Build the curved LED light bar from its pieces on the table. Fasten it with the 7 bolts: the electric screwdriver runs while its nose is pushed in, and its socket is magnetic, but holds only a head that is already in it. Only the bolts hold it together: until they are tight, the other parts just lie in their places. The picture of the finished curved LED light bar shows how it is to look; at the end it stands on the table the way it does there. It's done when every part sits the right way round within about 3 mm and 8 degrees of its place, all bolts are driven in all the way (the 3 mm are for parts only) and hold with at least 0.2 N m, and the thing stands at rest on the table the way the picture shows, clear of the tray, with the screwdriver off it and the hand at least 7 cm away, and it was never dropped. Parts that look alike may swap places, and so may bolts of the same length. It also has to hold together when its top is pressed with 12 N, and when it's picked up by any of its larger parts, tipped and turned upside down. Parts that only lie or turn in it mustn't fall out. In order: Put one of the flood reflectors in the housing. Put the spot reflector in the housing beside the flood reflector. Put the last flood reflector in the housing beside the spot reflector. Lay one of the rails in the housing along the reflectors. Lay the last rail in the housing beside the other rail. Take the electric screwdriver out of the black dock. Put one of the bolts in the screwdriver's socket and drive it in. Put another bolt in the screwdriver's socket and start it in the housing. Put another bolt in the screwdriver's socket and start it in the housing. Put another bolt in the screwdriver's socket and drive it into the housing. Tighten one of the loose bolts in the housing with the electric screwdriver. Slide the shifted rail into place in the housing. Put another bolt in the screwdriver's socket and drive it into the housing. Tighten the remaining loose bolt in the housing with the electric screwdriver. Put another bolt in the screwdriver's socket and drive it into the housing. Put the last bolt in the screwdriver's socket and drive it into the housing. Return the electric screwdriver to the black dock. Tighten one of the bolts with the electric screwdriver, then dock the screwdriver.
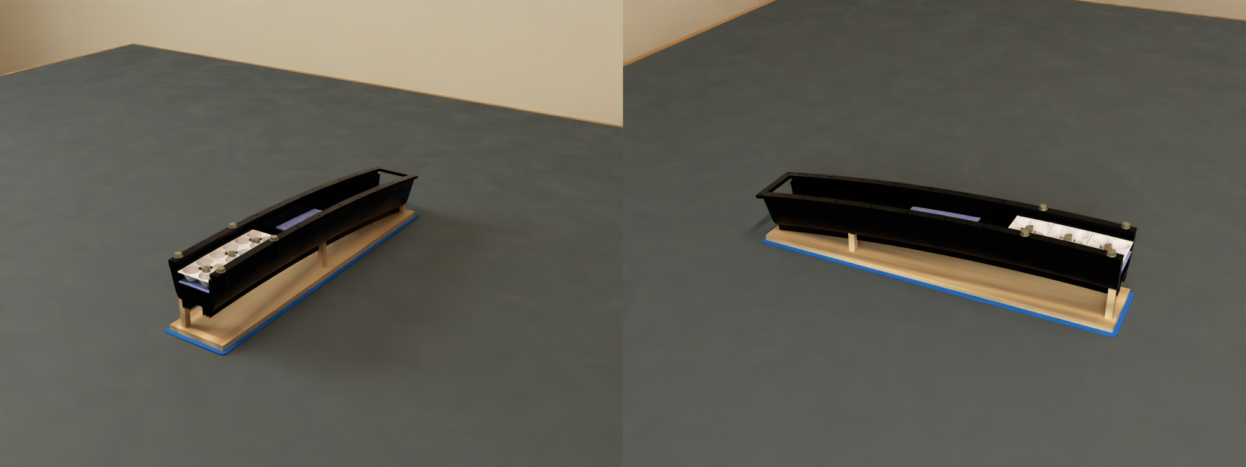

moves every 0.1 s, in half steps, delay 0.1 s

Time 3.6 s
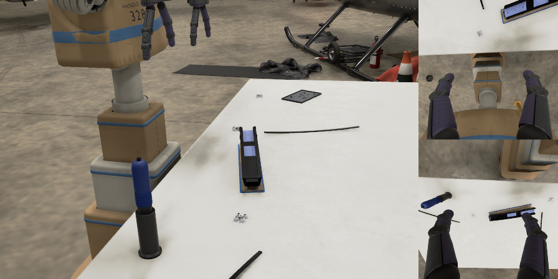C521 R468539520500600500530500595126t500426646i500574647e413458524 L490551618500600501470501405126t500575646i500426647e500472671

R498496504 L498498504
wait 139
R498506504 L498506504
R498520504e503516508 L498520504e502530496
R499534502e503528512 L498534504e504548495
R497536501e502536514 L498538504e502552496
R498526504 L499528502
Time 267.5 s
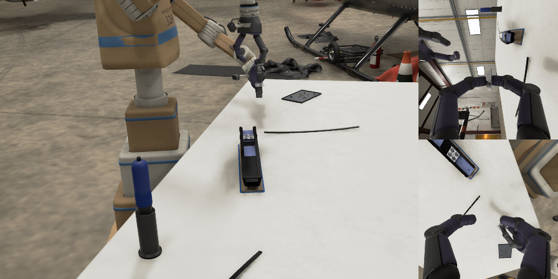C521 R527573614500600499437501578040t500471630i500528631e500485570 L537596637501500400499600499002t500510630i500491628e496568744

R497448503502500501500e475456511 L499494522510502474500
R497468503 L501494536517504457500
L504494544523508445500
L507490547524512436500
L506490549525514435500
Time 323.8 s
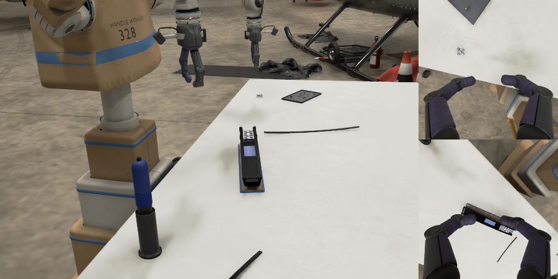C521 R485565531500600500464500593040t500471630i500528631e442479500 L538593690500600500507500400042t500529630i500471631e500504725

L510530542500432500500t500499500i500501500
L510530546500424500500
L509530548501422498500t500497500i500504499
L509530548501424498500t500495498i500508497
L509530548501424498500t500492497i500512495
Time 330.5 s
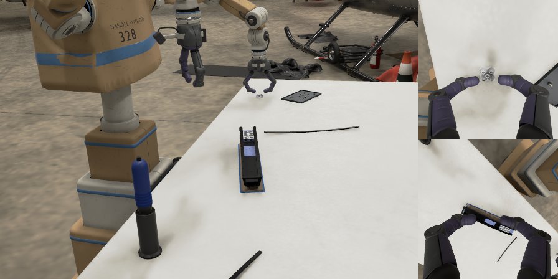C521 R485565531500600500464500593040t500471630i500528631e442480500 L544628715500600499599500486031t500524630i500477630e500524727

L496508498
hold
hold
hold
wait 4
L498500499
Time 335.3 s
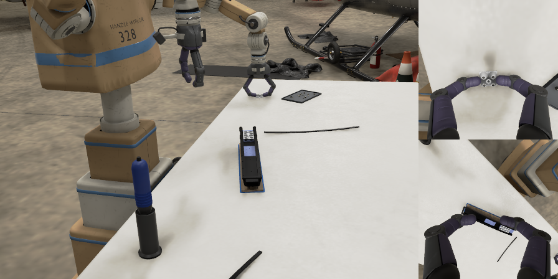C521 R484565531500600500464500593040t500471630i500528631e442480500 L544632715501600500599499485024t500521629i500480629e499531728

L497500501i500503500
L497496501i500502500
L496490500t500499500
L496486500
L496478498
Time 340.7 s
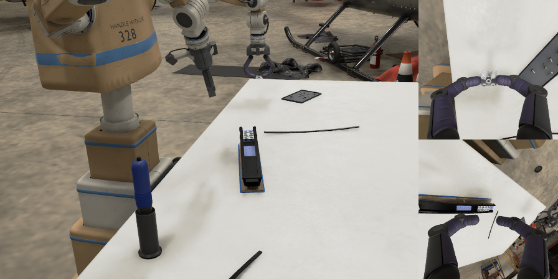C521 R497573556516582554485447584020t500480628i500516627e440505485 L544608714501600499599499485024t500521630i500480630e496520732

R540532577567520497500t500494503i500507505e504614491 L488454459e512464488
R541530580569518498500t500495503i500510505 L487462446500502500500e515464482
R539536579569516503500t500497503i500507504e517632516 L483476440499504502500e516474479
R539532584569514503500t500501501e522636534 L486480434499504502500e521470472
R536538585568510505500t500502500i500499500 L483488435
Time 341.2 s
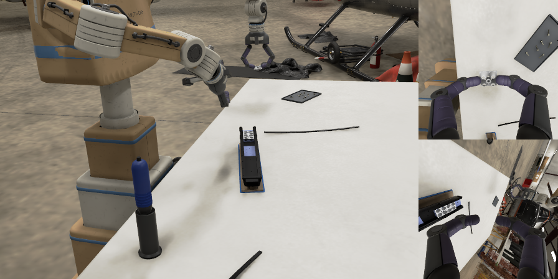C521 R508579575526545585495412548027t500478630i500521630e443527487 L542599704501600500599499483024t500521630i500480630e497513730

R536526585565508503500i500499500 L485482436500502500500
R531522587556506501500 L485486436500504500500
R526516589535504500500 L482492437499504502500e525486463
R524504583 L483492435e525478459
R519498566 L484492433499502502500
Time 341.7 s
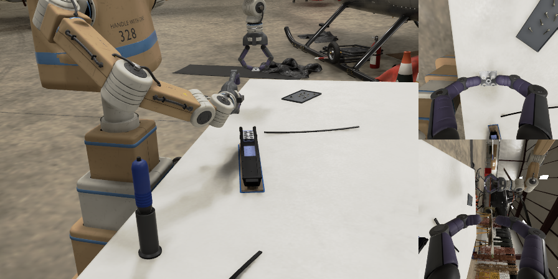C521 R517586596529501596500400501024t500480630i500520631e449557504 L538597687500600500598500481024t500521630i500480630e502509723

R510496542 L484490433500504500500
R502498519 L481492434500504500500e524488456
R498496505 L483490435
L483488435500502500500
L484488438500504500500
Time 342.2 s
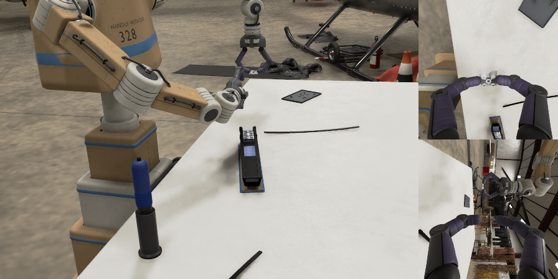C521 R520586606530500595500400500024t500480630i500520631e453560512 L534595671500600501598500478024t500521630i500480630e508505713

L484490438
L485490436497502501500
L485490436497504501500e514486445
L483490435e510476439
L485488436500504500500
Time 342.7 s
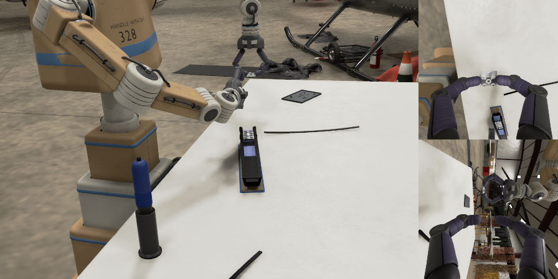C521 R520586606530500595500400500024t500480630i500520631e453560511 L531593653499600500597501475024t500521630i500480630e513501697

L484488438
L486488434500502500500
L485490436500502500500
L485490436498504499500
L485490436
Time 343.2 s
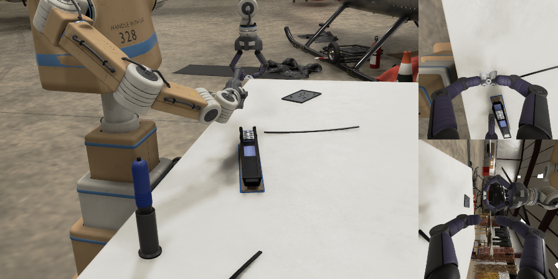C521 R520586606530500595500400500024t500480630i500520631e453560511 L528591638499600501596501473024t500521630i500480630e515500685

L484488438500502500500
L484486438500502500500
L485486441500504500500
L485488445e490492445
L488492459498502499500
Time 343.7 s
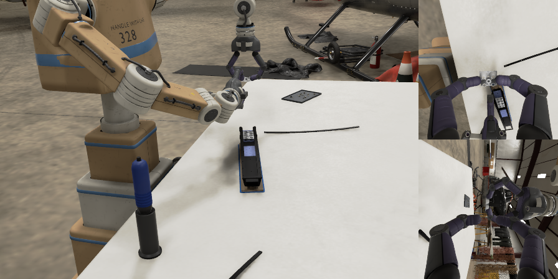C521 R520586606530500595500400500024t500480630i500520631e453560511 L524589620499600501595501470024t500521630i500480630e514499668

L492494474
hold
hold
hold
hold
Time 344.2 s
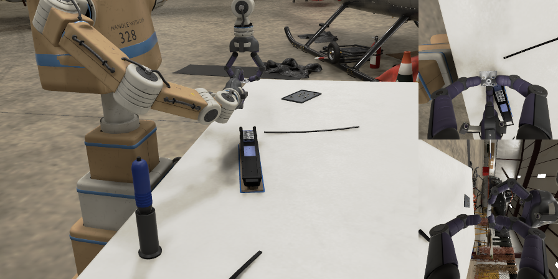C521 R520586606530500595500400500024t500480630i500520631e453560511 L523588615499600500595501470024t500521630i500480630e513498665

hold
L497498501
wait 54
R504494515
R509492533e518496528
R512490541
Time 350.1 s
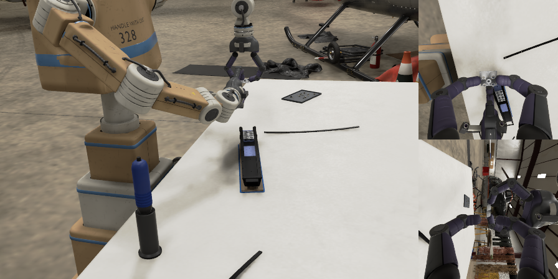C521 R521586608530500595500400500024t500480630i500520631e454560512 L523588615499600500595500470024t500521630i500480630e513498665

R512492541
R508494536
R504496530
R501496518
hold
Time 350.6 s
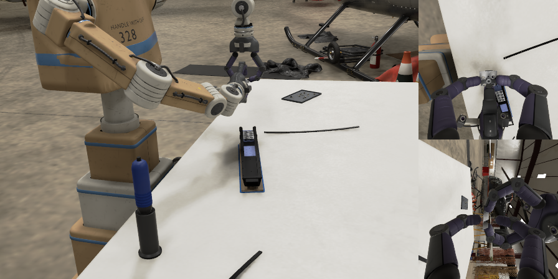C521 R524585617530500595500400500024t500480630i500520631e458560519 L523588615499600500595500470024t500521630i500480630e513498665

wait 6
Rt500501500i500499500
Ri500497499
Ri500497499
Rt500501499i500497499
Rt500502499
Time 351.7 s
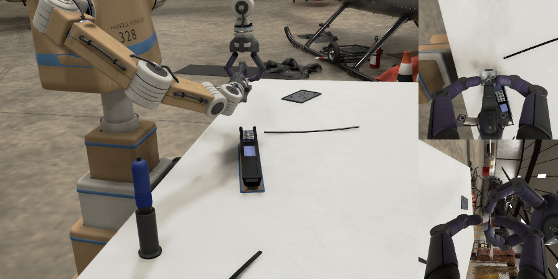C521 R524585617530500595500400500020t500481630i500517630e458560520 L523588615499600500595500470024t500521630i500480630e513498665

Ri500498500
hold
Rt500501500i500498500
Rt500501500
Rt500502500
Ri500499500
Ri500498500
Rt500501500
Rt500501500
Rt500502500i500499500
Ri500499500
Ri500498500
Rt500501500
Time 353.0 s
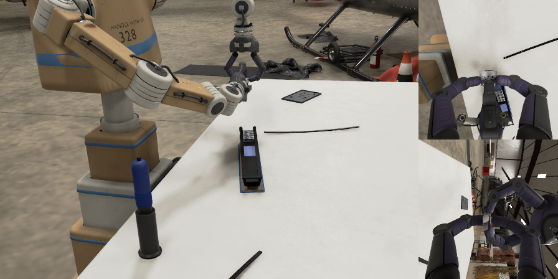C521 R524585617530500595500400500010t500486629i500512629e458560520 L523588615499600500595500470024t500521630i500480630e513498665

hold
Rt500502500i500499500
Ri500499500
Ri500499500 Lt500499500i500501500
Rt500501500i500499500
Rt500502500i500499500
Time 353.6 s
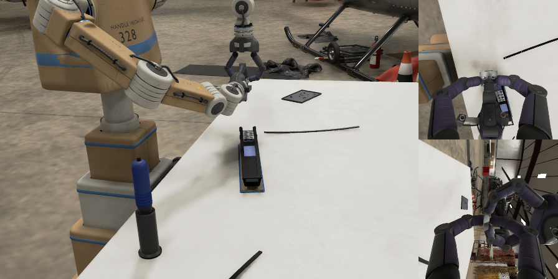C521 R524585617530500595500400500006t500487629i500510629e458560520 L523588615499600500595500470022t500520629i500481630e513498665

Ri500499500 Lt500499500i500501500
Ri500499500
R499496502t500502499i500498500
hold
hold
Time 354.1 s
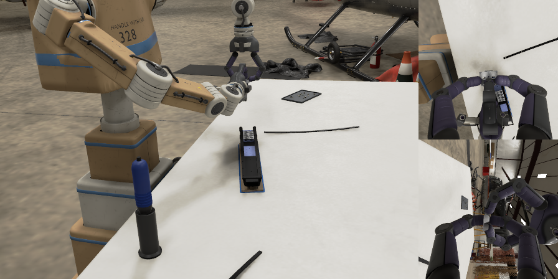C521 R524585617530500595500400500004t500488630i500509629e458560520 L523588615499600500595500470022t500520630i500481630e513498665

hold
hold
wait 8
Lt500501500i500499500
Lt500504500i500496500
Ri500499499 Lt500505501i500495500
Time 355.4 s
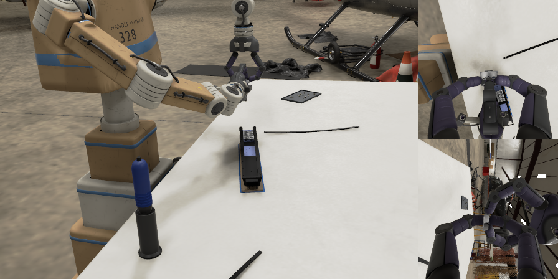C521 R524585617530500595500400500004t500488630i500508630e458560520 L523588615499600500595500470022t500520629i500481630e513498665

hold
Lt500503501
Lt500502500
hold
Li500499501
Lt500503500i500496501
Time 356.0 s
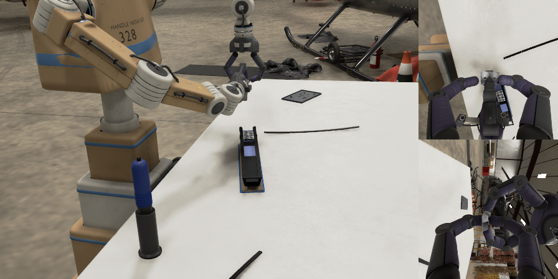C521 R524585618530500595500400500003t500489630i500508629e458560520 L523588615499600500595500470033t500526630i500476630e513498665

hold
hold
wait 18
L498496504
L501494512
L506488525502500501500
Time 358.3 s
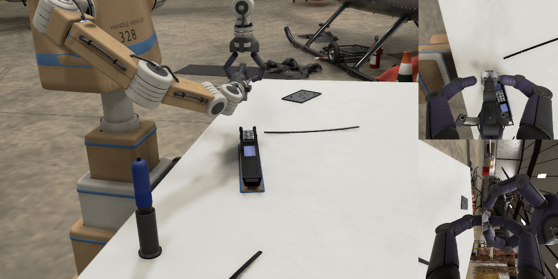C521 R524585618530500595500400500003t500489630i500508629e458560520 L523588615499600500595500470039t500528630i500473631e513498665

L511480544
L516472558
L517460560e492464551
L516450556
L515442553
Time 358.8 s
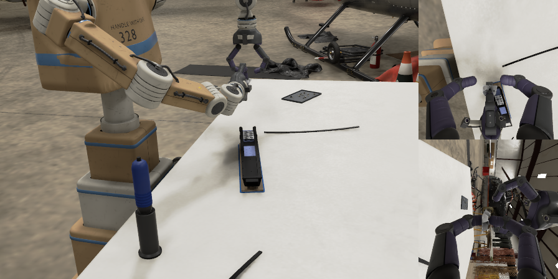C521 R524585618530500595500400500003t500489630i500508629e458560520 L526583626499600500595501470039t500528630i500473631e513494675

L514442550e481462537
L513442548e473454530
L510446540
L506460529
L502474519
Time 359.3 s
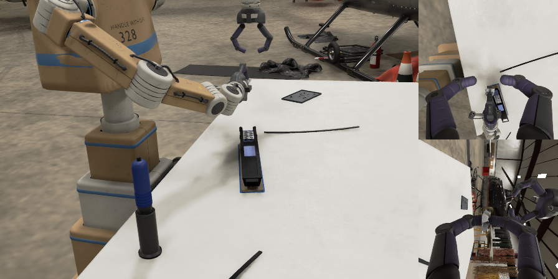C521 R524585618530500595500400500003t500489630i500508629e458560520 L531567640499600500595501470039t500528630i500473631e506482687

hold
hold
hold
hold
hold
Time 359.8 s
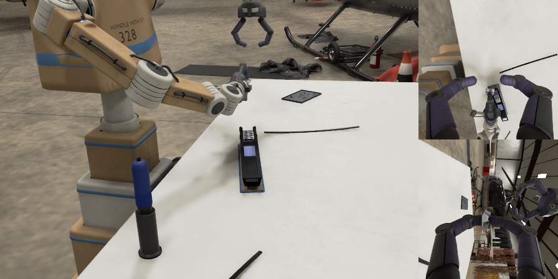C521 R524585618530500595500400500003t500489630i500508629e458560520 L531565641499600500595501470039t500528630i500473631e506481688

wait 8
R496498494496502498500
R494498484490502498500
R492498470478502495500
R487496452465502491500
R483496435451502487500
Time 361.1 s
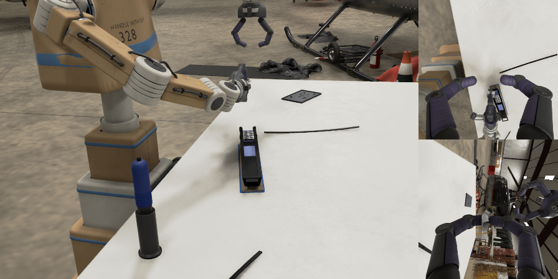C521 R523585614532510594497401511003t500489629i500508629e458557516 L531566641499600501595501470039t500528630i500473631e506481688

R481498426444502488500e503402435
R481498421442498487500
R483500422441496489500
R485500423439492490500
R484500425438490492500 L497496501
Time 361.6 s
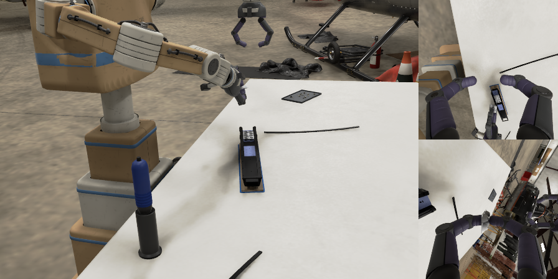C521 R519587594535550579487419557003t500489629i500508629e458535500 L531566641499600501595501470039t500528630i500473631e506481688

R483500426442488493500
R482500424441486495500e509408513
R482500424439484499500 Le500498496
R483500426440482501500e515418535
R480506427441482504500
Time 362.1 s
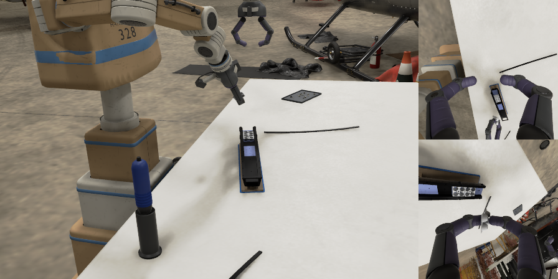C521 R515589574531582549475458587003t500489629i500508629e458511500 L531566641499600501595501470039t500528630i500473631e506480688

R486498430441480504500
R481502430442480507500
R482502428443478509500
R480504427443478514500e523460570
R481506430447480515500
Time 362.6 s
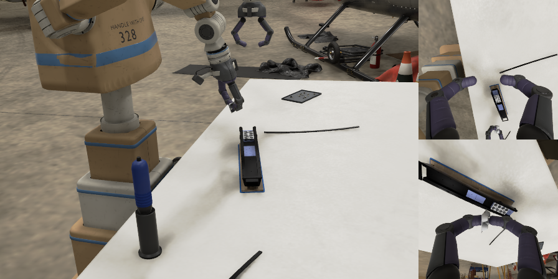C521 R510591554521597508458502591003t500489629i500508629e462497511 L531565641499600501595501470039t500528630i500473631e506481688

R485504441456484515500
R490502458468488512500
R492500479481492507500
R495498491490496502500
hold
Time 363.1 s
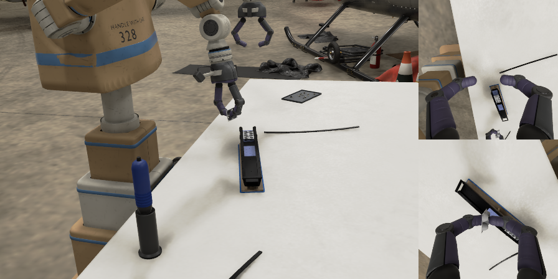C521 R507592542512598482447522582003t500489629i500508629e466492523 L531565641499600501595501470039t500528630i500473631e506481688

hold
hold
Rt500501500
hold
hold
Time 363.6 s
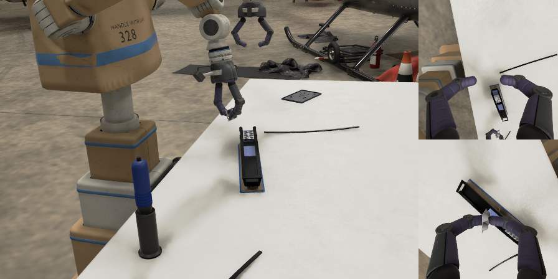C521 R508592542513597481447523582003t500489629i500508629e466492524 L531565641499600501595501470039t500528630i500473631e506481688

Ri500498500 B500501500
B500509500
B500523500
Rt500502499 B500538500
B500549501
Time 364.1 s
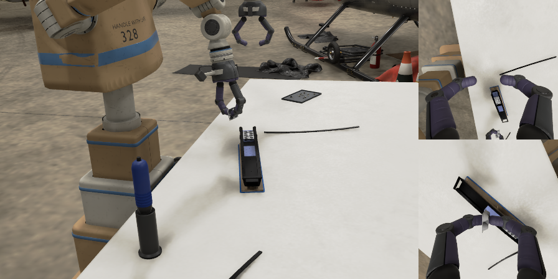C521 R509592546513597482447522582002t500489630i500508629e467492528 L533565646499600501595501470039t500528630i500473631e507481692

B500557501
Ri500499500 B499561500
Rt500501500 B499560500
B500552501
Ri500499500 B500543501
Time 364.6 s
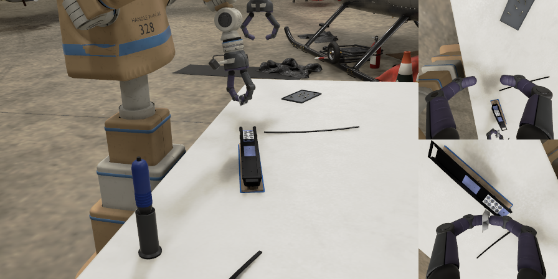C521 R519592578513597481447523582002t500489630i500508630e477492560 L543565678499600500595501470039t500528630i500473631e517481724

Ri500500499 B500529501
Ri500501500
hold
hold
Ri500499500
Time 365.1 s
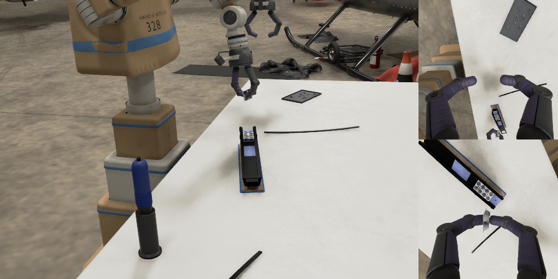C521 R521592585513597481447523582003t500490630i500509630e479492566 L545565684499600501595501470039t500528630i500473631e519480731

R499496506
hold
hold
hold
hold
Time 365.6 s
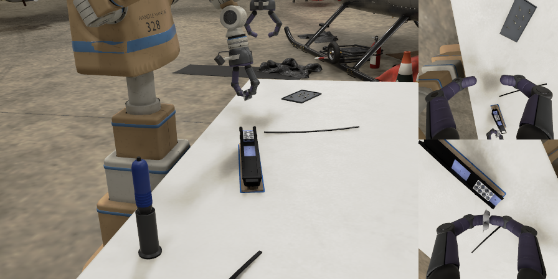C521 R521592585513597481447523582003t500490630i500509630e480492567 L545565685499600501595501470039t500528630i500473631e519481731

hold
hold
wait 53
R496512498499500502500
R496538500498502505500
R496560500495502506500
